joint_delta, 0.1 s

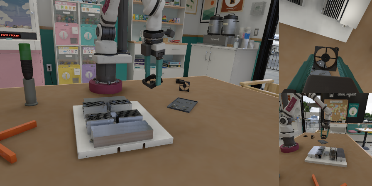R joints -5 28 104 -6 67 61, 353 74 137, -16 16 -97, -98 -16 14, 52. Camera 949 -277 298, -85 43 -30, 43 90 5

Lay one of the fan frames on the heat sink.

R512471549389427655490
